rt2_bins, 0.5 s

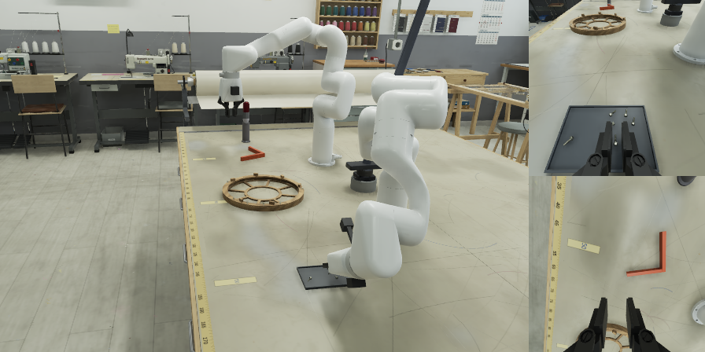R 469 -431 231, 0 0 -100, -97 -25 0, 24. L 333 590 52, -4 -82 -57, -100 5 0, 12. Camera 728 1462 645, -20 -91 -35, -98 21 2

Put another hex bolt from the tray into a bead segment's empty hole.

0 128 128 128 128 128 128 186 127 129 125 128 128 128 222
